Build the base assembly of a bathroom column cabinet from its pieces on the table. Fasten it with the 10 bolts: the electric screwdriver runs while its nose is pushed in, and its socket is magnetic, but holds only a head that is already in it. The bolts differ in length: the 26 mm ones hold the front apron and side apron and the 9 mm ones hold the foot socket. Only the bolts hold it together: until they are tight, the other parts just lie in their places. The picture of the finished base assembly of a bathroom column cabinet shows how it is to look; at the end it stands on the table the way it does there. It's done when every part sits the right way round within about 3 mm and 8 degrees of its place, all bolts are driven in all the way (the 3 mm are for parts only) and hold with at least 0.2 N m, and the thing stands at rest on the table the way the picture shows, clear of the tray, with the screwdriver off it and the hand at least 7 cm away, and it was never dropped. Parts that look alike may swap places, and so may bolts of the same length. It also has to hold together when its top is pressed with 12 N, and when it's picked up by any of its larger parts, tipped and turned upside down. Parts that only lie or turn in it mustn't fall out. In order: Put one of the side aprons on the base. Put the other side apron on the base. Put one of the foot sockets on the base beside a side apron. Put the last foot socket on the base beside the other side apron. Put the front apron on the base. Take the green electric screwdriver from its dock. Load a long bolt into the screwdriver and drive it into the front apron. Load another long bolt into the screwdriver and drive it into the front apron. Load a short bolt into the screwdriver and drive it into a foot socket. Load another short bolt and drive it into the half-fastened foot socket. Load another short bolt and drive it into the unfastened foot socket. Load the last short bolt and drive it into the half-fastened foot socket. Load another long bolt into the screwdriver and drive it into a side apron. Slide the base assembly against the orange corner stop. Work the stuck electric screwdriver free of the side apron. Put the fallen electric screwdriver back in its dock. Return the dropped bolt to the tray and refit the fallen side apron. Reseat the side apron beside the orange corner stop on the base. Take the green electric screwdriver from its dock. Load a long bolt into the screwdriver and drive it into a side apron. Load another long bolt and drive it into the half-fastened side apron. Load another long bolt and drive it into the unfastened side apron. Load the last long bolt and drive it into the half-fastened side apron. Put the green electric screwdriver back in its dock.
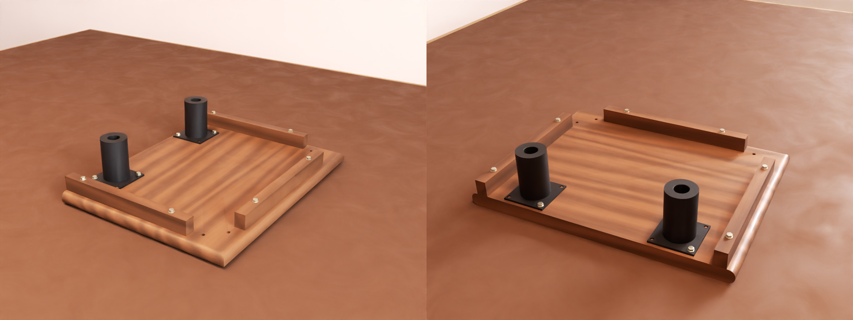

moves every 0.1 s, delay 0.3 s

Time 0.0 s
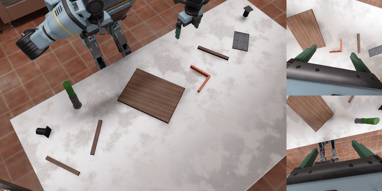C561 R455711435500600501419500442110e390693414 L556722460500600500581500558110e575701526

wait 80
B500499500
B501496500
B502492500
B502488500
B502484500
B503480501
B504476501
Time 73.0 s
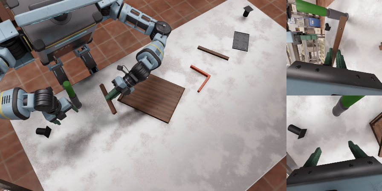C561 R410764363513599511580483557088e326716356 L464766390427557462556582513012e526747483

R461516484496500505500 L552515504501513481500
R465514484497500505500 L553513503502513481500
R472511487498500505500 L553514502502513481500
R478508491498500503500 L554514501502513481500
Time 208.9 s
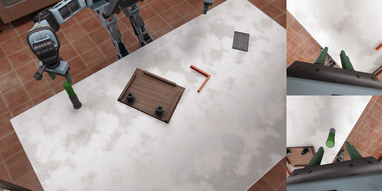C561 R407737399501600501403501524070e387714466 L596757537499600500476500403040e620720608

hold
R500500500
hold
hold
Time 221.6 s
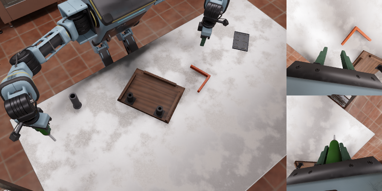C561 R404733338501600500401501516034e378711403 L586758477499600500476500403038e608722549

R539497535501493500500e496499503 L540513526499500498500
R542494536501493500500 L542513527499501497500
R542492536501493499500 L541514526500501497495
R542494534501493499500e508494496 L541515525500500498500
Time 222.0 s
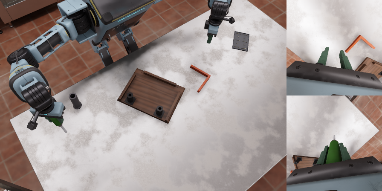C561 R419732351500600500400500507034e375711406 L600763486502600499476499403035e606722563

R542494532500493500500 L542515524499500498500
R542492532500493500500 L544515525499500497500
R541492532501493500500 L545514526499500497496
R540494533501493500500e520490491 L543515527499500497500
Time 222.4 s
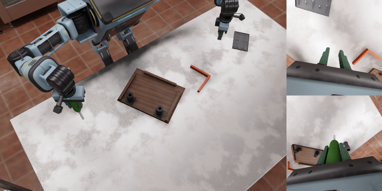C561 R437730366500600500400500497034e378708404 L619770498505600498475500403030e603723574

R540494535500493499500 L541515528499500497500
R541494536500493499500 L539514527500500497500
R544494537500492500500e531487490 L537511525499500497500
R544496536501493500500 L531510521e498498505
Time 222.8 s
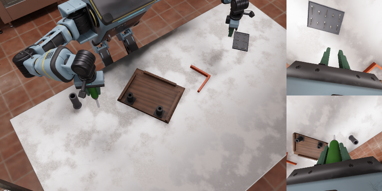C561 R454727381500600501401500486034e387705400 L638776510509600497475499403026e600723582

R542495536501493500500 L523508517500500498500
R542493535500493499500 L514505511
R542494534500493500500 L507505506
R543494534500493500500 L504502502
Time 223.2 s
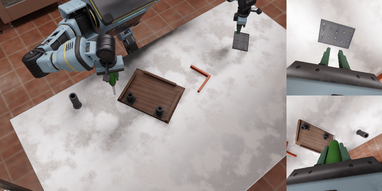C561 R473725397500600501403500475034e401698396 L652780519512599496475499403026e599723584

R542496535500493500500e544487501
R540496534500493499500
R540494533500493499500 L499499500
R541494532501493500500e546487510
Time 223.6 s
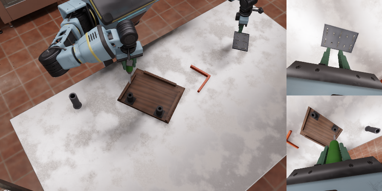C561 R492724413499600501406500465034e421693395 L654782521513599497475500403026e599723584

R543495532501493500500
R542495532500493499500
R539495532499493499500
R536495531500493499500e539491521
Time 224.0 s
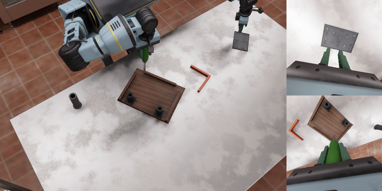C561 R510721427499600501411500455034e442688399 L654782521513599496475500403026e599723584

R534496531500493500500
R530496526500495500500
R524496520500496499500
R516497512500497499500
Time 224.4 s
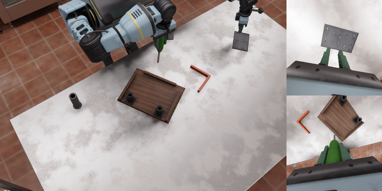C561 R526720441499600501416500446034e460685408 L654782521513599497475500403026e599724584

R509498506
R504498503
R501499501
hold
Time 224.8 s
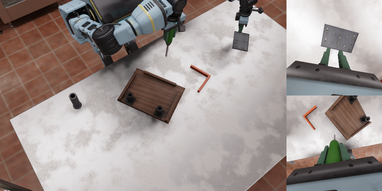C561 R534719448500600501418500442034e468684414 L654782521513599497475500403026e599724584

hold
hold
R500499500
hold
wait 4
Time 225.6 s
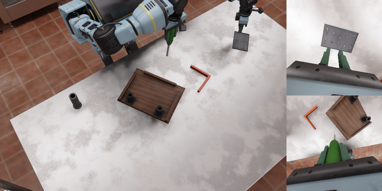C561 R535719448500600501418500442034e468684414 L654782521513599496475500403026e599724584

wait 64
L500502499
L499505498500500502500
L499512496501501504500
L500519494502501506500
L501521494502500506500e507504483
L500519493501500506500
L500514493501500505500
